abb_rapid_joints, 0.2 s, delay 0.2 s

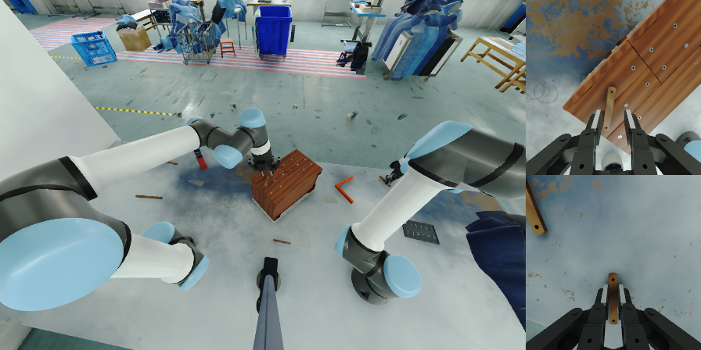R joints -35 26 110 135 90 -64, 596 -629 27, 0 1 -100, -49 87 1, 11. L joints 28 -8 113 114 83 32, 383 62 261, 7 -18 -98, 6 -98 18, 30. Camera -87 11 856, 60 9 -80, 15 -99 0
T_ROB_R: MoveAbsJ [-34.9,25.5,109.8,135.2,90.0,-64.1], vmax, fine, tool0;
T_ROB_R: g_MoveTo 11.3;
T_ROB_L: MoveAbsJ [28.1,-8.2,113.4,114.0,83.0,32.5], vmax, fine, tool0;
T_ROB_L: g_MoveTo 30.1;

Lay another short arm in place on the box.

T_ROB_R: MoveAbsJ [-34.9,23.0,108.6,129.8,88.6,-65.3], vmax, fine, tool0;
T_ROB_R: g_MoveTo 0.0;
T_ROB_L: MoveAbsJ [22.4,-13.5,119.7,124.9,74.6,37.9], vmax, fine, tool0;
